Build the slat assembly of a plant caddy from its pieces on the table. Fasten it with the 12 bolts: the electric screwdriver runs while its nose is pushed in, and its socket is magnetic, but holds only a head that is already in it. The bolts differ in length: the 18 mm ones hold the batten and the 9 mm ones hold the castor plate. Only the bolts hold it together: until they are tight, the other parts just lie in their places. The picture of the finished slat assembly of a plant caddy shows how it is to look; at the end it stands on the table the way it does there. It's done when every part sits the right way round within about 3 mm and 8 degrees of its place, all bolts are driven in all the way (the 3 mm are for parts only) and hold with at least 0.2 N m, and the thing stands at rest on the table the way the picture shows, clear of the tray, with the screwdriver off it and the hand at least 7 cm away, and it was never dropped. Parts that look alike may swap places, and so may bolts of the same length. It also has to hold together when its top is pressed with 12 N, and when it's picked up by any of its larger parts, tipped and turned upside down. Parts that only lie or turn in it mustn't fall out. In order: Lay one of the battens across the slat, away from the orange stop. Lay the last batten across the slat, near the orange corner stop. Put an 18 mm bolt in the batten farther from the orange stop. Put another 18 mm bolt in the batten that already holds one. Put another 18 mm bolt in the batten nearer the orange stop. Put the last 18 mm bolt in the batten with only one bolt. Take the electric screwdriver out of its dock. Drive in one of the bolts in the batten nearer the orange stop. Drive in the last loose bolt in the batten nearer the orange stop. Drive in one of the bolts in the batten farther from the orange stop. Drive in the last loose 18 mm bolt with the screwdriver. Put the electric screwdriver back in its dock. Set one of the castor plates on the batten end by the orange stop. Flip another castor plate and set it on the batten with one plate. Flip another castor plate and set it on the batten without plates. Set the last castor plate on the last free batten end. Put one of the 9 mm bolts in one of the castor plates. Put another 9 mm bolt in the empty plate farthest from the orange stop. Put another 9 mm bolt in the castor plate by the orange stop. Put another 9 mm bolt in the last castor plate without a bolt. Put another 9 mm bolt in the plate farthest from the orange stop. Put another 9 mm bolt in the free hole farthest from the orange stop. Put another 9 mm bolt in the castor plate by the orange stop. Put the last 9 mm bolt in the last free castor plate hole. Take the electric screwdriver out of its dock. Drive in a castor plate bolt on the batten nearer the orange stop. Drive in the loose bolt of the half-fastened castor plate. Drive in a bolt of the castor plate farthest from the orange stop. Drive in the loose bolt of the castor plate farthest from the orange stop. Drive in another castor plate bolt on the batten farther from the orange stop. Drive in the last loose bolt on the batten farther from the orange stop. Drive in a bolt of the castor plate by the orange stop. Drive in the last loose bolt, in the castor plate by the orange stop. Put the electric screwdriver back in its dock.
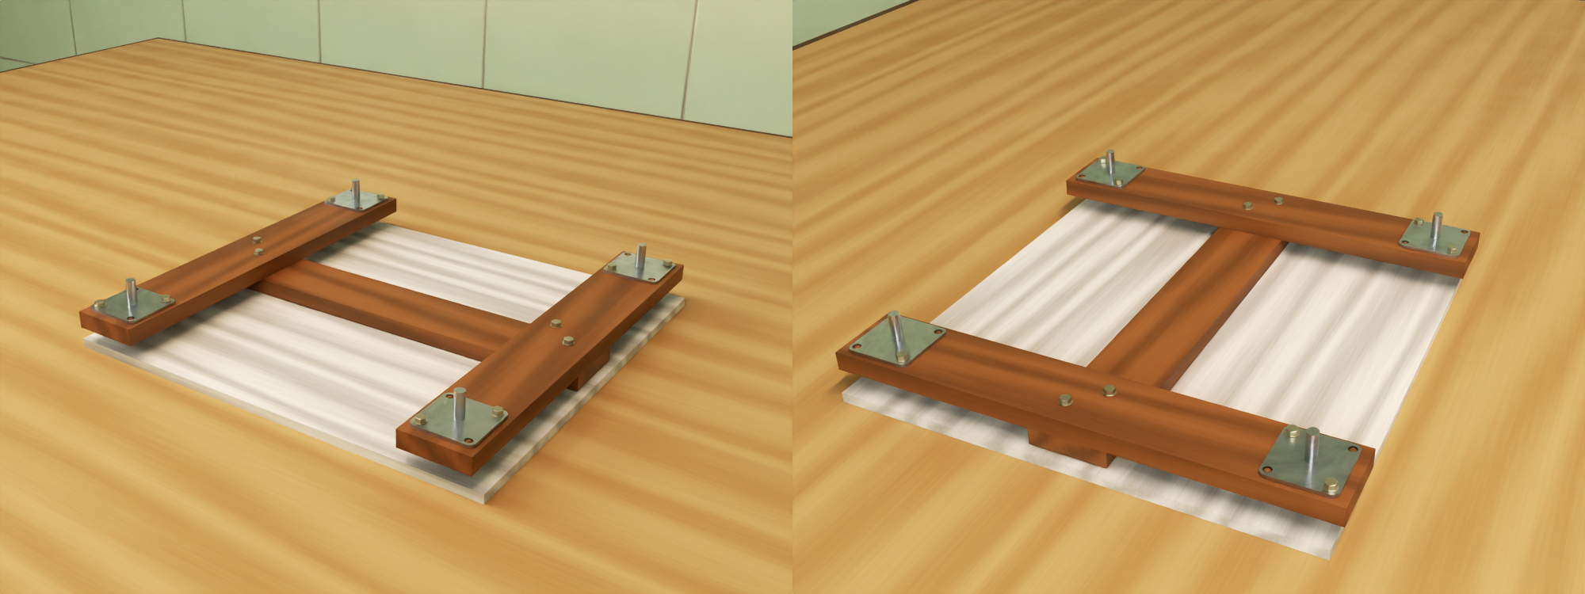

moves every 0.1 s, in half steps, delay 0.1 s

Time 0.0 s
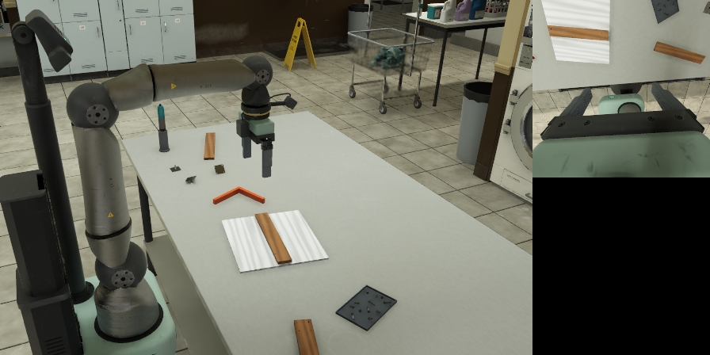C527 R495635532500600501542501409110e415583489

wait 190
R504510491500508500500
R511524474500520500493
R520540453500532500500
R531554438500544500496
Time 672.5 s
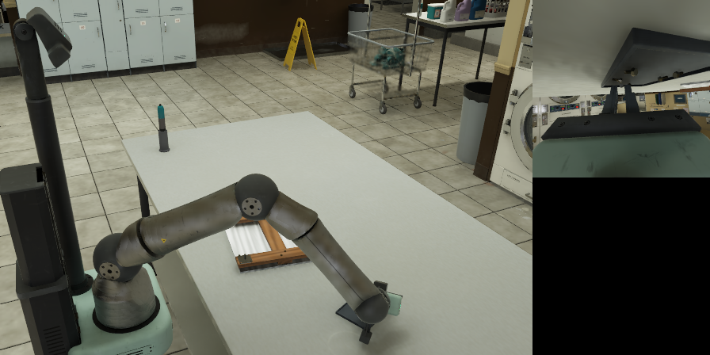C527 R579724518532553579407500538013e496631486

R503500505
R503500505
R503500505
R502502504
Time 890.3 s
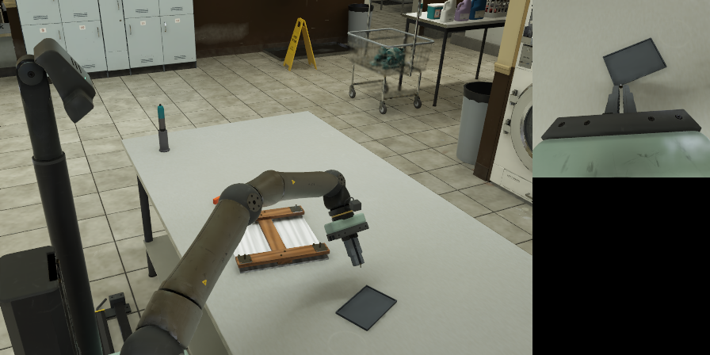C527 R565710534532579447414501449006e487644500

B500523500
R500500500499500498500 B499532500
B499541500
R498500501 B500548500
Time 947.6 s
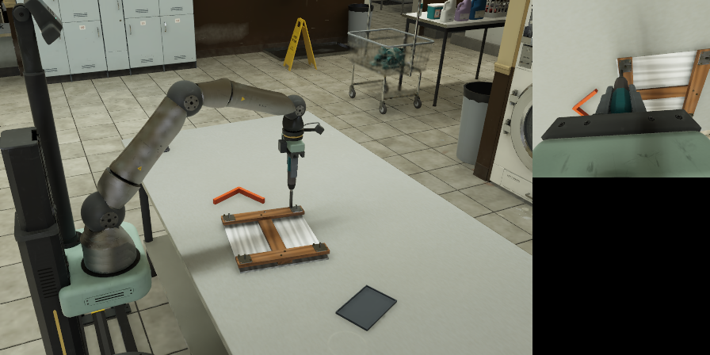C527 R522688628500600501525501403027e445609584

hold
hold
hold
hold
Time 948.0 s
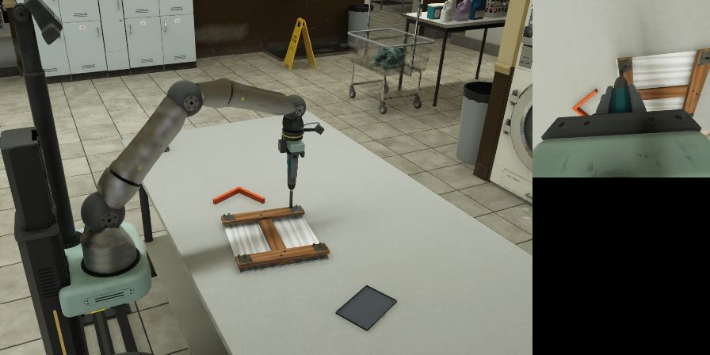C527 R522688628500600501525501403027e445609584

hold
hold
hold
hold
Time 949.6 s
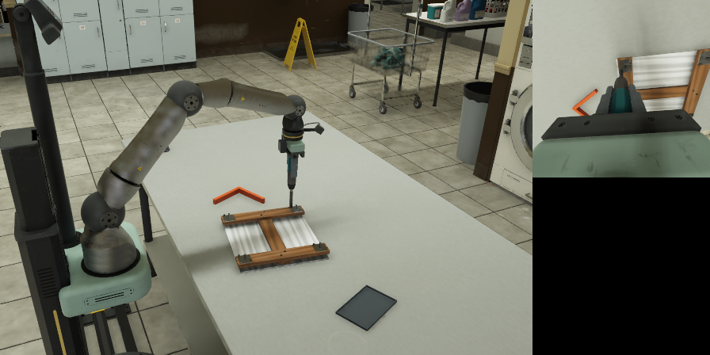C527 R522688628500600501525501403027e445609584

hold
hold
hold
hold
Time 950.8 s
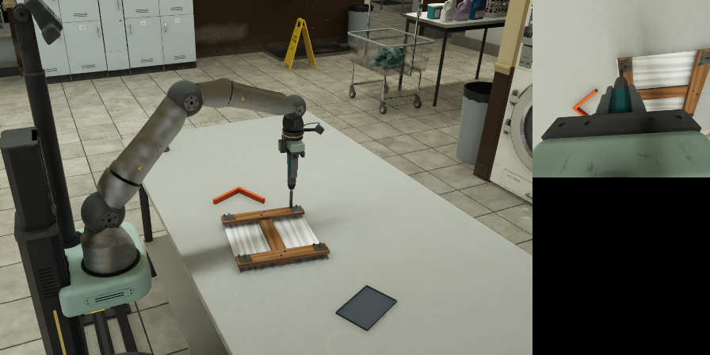C527 R522688627499600502525502403027e445609583

R507502476522500507500
R508508468529500507500
R507508467532500508500
R509510466530500509500
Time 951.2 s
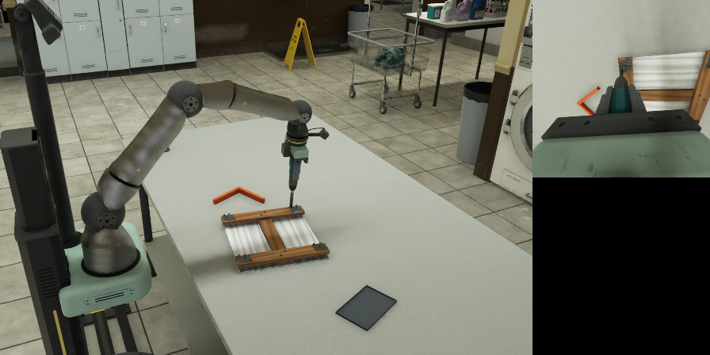C527 R523688622495598518525518405027e447607575

R507512471527500508500
R505510479521500505500
R502508487511500503500
R502504492505500502500
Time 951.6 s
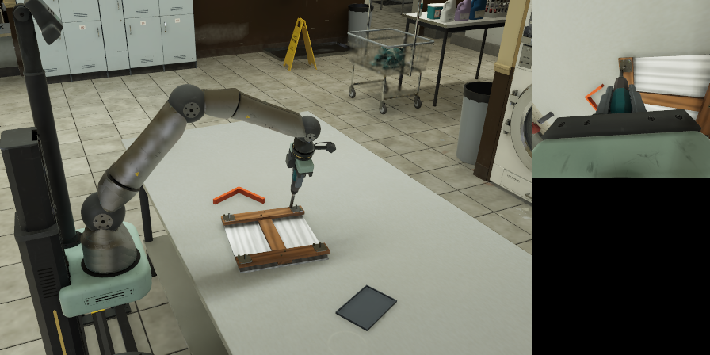C527 R525690615490591539523540411027e451607564

R502496495
R501476497497500499500
R504456498495500498500
R506454503489500497500
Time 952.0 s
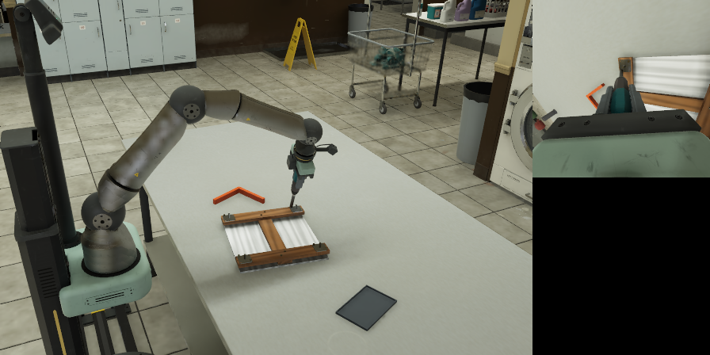C527 R525686615490591539523541411027e449606564

R513464511481500494500
R516476521472500494500
R519484528468498492500
R520496530468498492500
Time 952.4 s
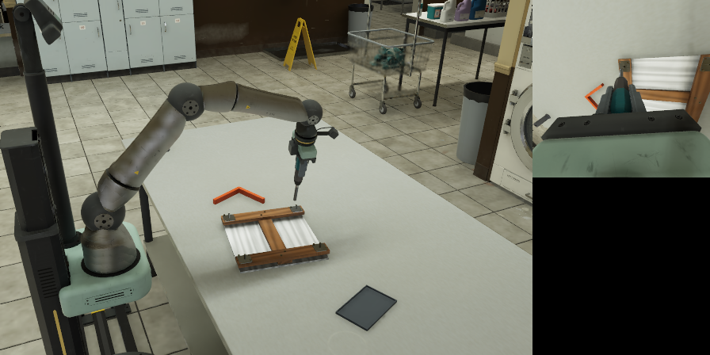C527 R529680618493597523524524406027e450608573

R519502526470500491500
R516506521476500493500
R508506516484500495500
R504504507
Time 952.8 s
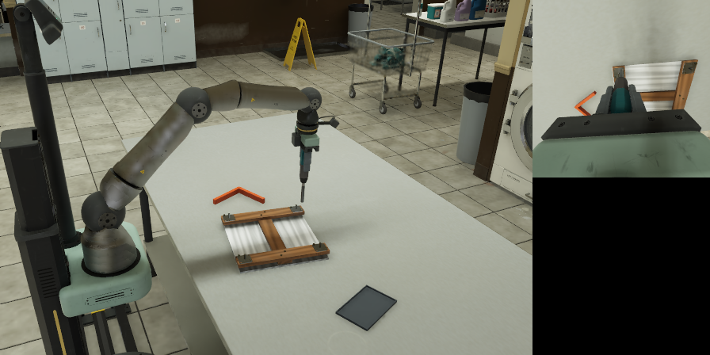C527 R532680623498600504526504403027e452614581

hold
R500500500500500500500
hold
hold
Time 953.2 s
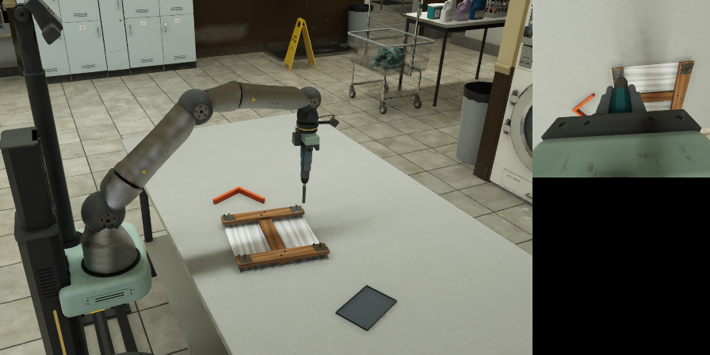C527 R532681624499600501526501403027e452615583

hold
R500498500
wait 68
R496500497
R490506494
R488512495
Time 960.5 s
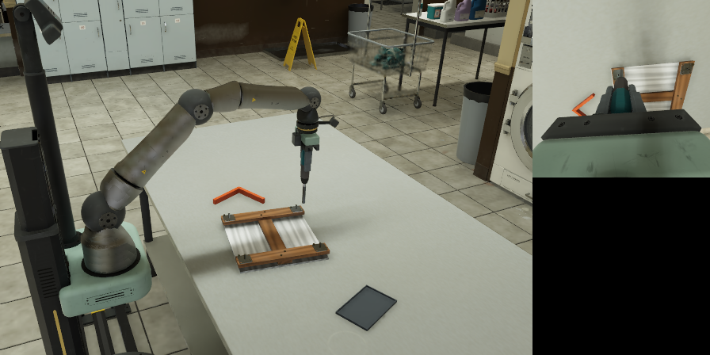C527 R532681624499600501526501403027e451614583

R492516498500502500500
R497520499
R500520500
R500518500
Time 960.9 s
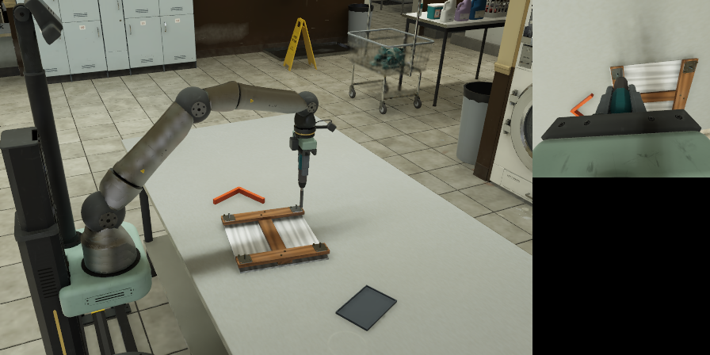C527 R530685623499600501525501403027e451613583

R500514500
R500514500
hold
R500508500
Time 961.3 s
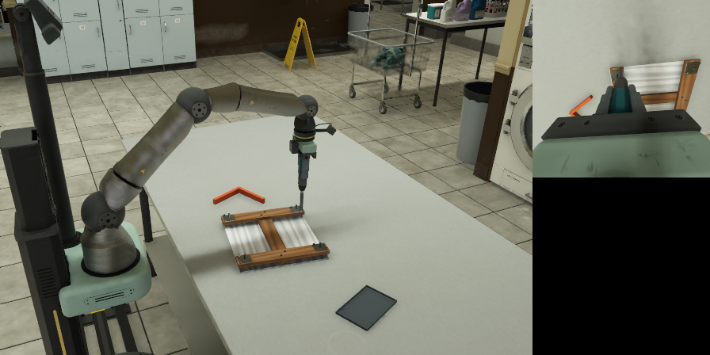C527 R531687623500600501525501403027e451614583

R500510500
hold
R500510500
R500510500
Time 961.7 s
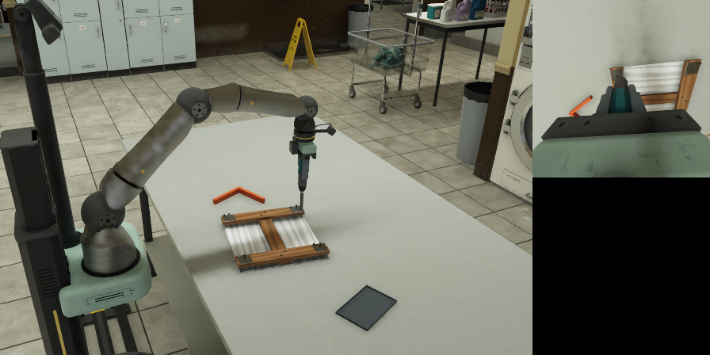C527 R531687623500600501525501403027e451614583

R500512500
hold
hold
R500510500
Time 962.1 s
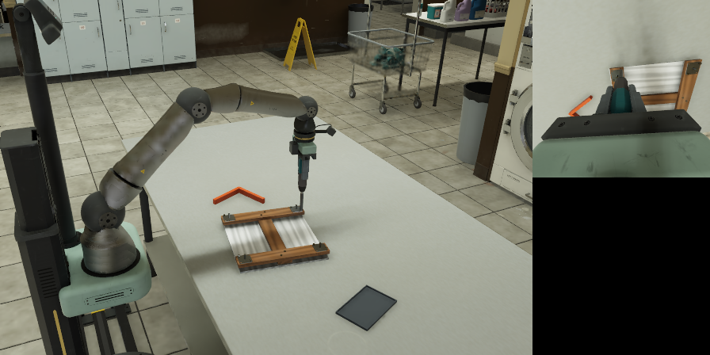C527 R531688623500600501525501403027e451614583

R500512500
hold
hold
hold
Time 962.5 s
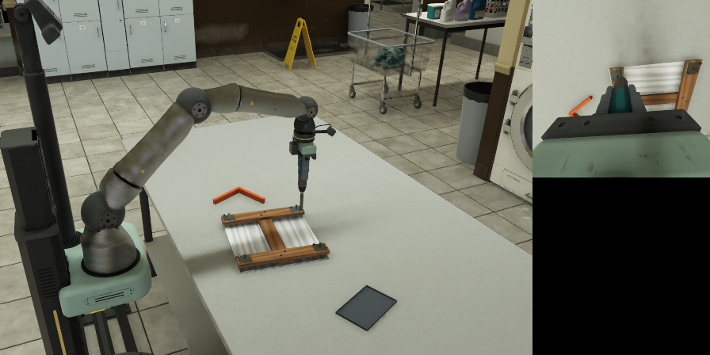C527 R531688623500600501525501403027e451614583

R500512500
hold
R500512500
hold
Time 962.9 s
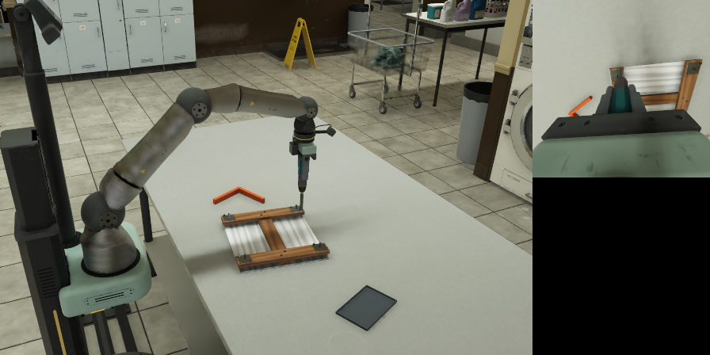C527 R531688623500600501525501403027e451614583

R500512500
hold
R500512500
hold
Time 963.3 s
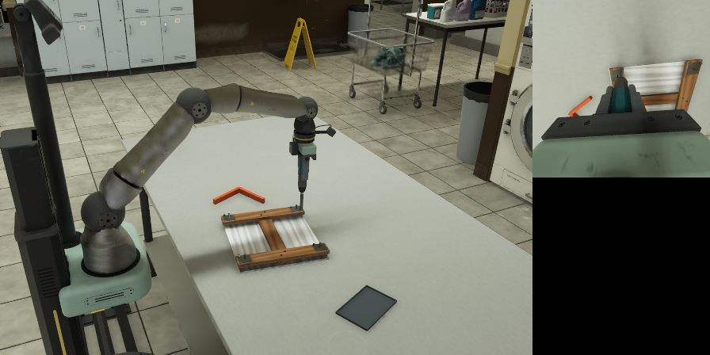C527 R531688623500600501525501403027e451614583

hold
hold
R500514500
hold
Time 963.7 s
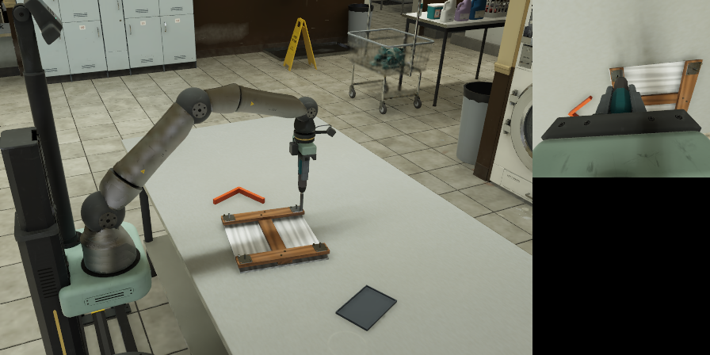C527 R531688623500600501525501403027e451614583

R500512500
hold
hold
hold
hold
R500514500
hold
R500512500
hold
hold
hold
R500514500
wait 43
R500512500
R501508497503500501500
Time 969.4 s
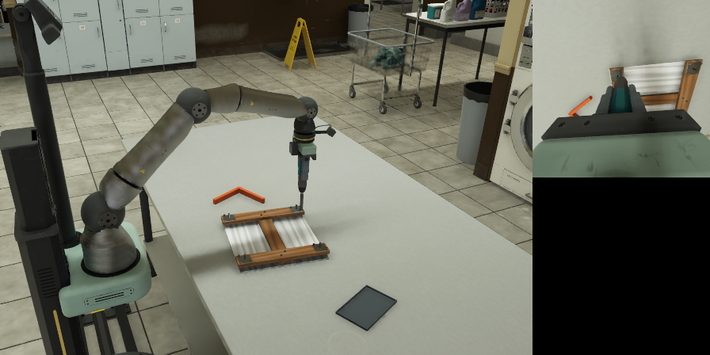C527 R531688623500600501525501403027e451614583

R502504492506500503500
R506504481516500505500
R507506471523500506500
R507508467529500507500
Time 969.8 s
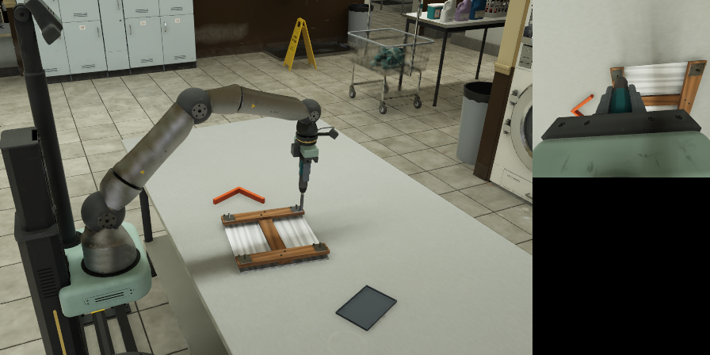C527 R532688619496599513525514404027e452612576

R509512466529500507500
R510512468529500507500
R510512472526500507500
R506512481518500504500
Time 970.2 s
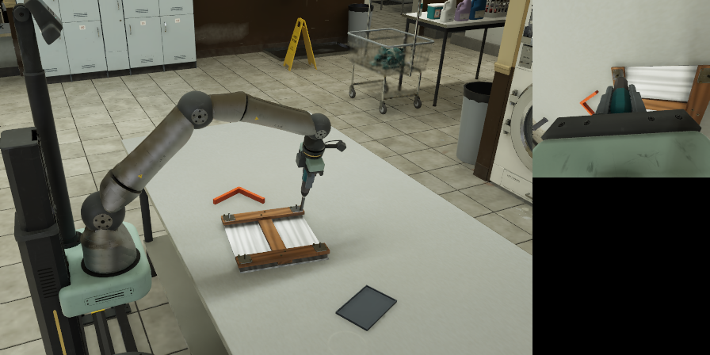C527 R534689612490593536523537410027e456612564

R502506487510500502500
R502502495
R503494496
R501476493
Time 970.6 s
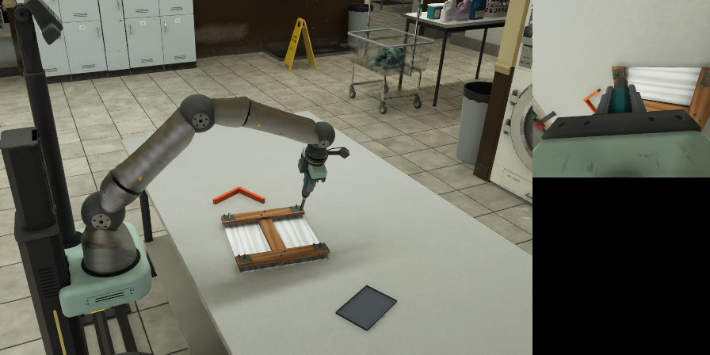C527 R534690610489591540523541412027e457612562

R502460487497500499500
R502460478495500498500
R504472469492500498500
R506480456487500498500
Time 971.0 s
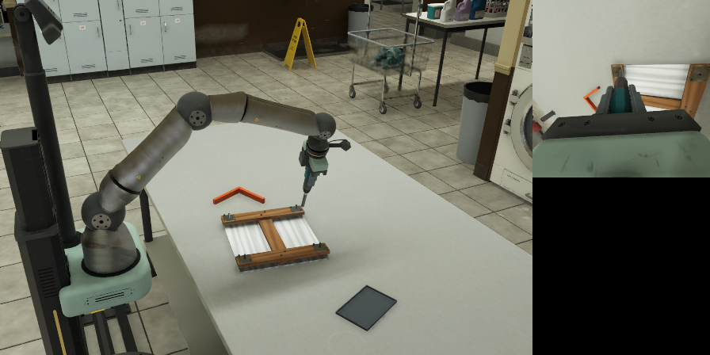C527 R534683606490592537523538411027e455610562

R509486445485500497500
R509490441484500495500
R507490437481500494500
R509494436479500495500
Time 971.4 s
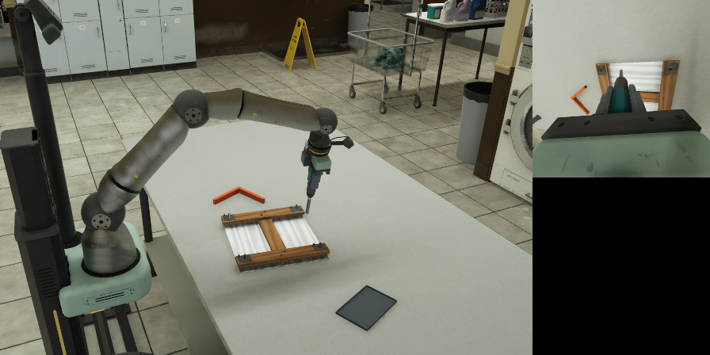C527 R537680592494597523524524406027e453608560

R509496436479500495500
R510498438479500495500
R509500443481500494500
R508500451484500495500
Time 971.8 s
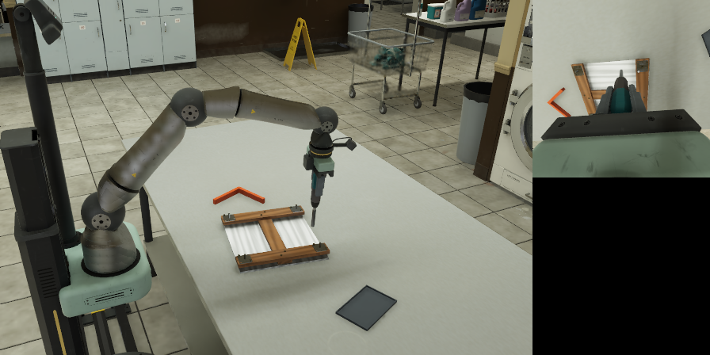C527 R539680578498600508525508404027e452607560

R505500459487500498500
R503506471490500498500
R500510482495500498500
R499504494
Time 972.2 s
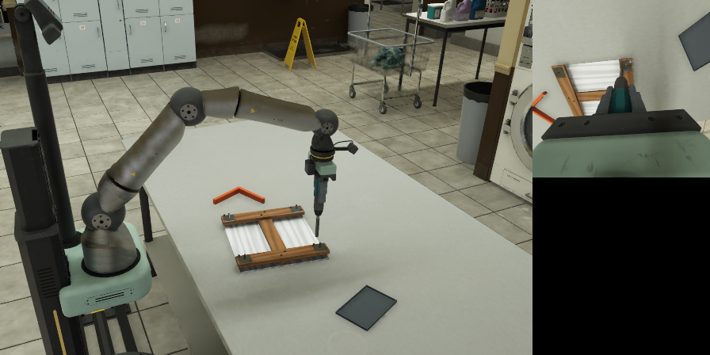C527 R539681572499600501525501403027e451607560

hold
hold
hold
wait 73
R495502498
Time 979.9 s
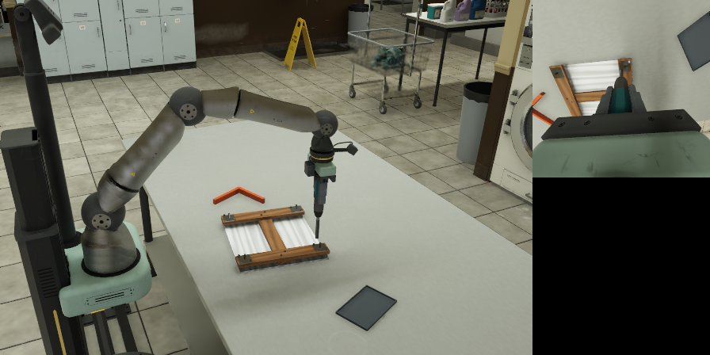C527 R539681571500600501525501403027e451606560

R487508498
R486512496
R495516498
R499518498
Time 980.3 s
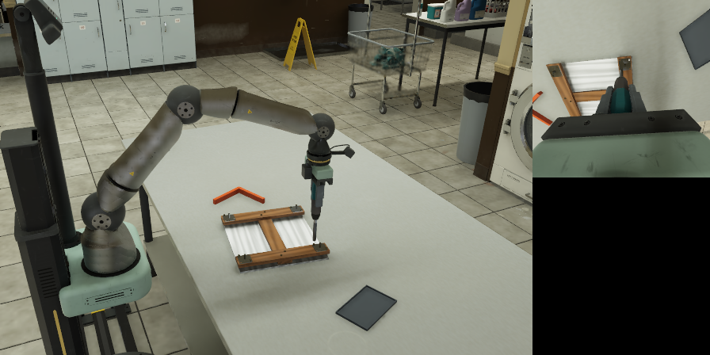C527 R537684571500600501525501403027e450605560

R500520500
R500518500
R498516501
R499514498498500501500
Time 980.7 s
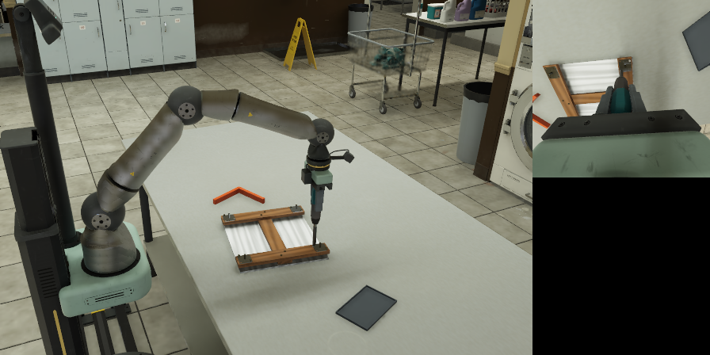C527 R537687571500600501525501403027e450606560

hold
hold
R499510498
R500512500
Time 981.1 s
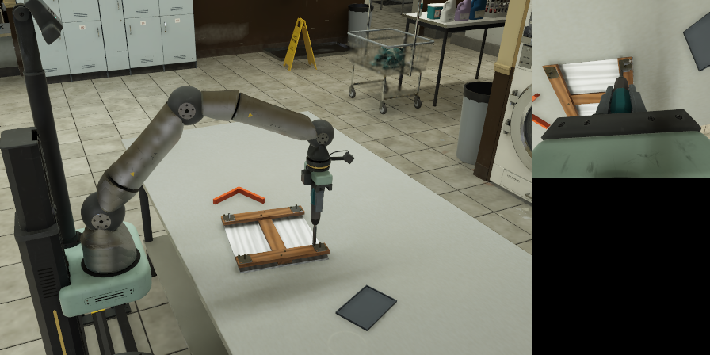C527 R537687571500600501525501403027e450606560

hold
hold
hold
R502512499
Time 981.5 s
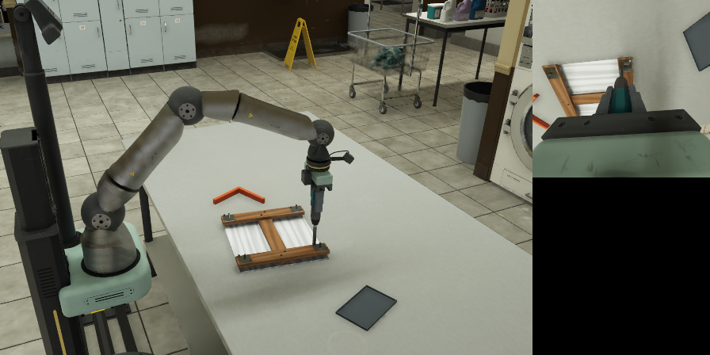C527 R538688571500600501525501403027e451606560

hold
hold
R499512498
hold
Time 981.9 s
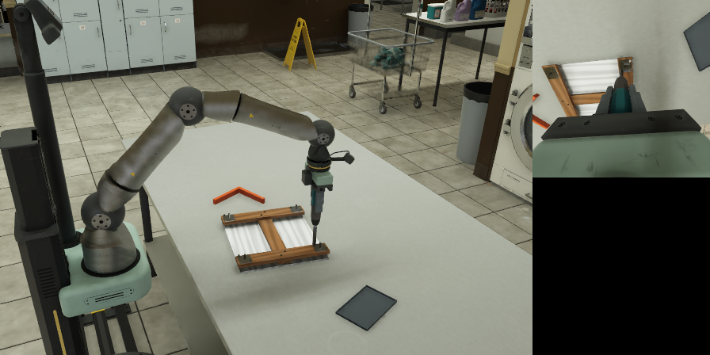C527 R538688571500600501525501403027e451606560

hold
hold
R500512500
hold
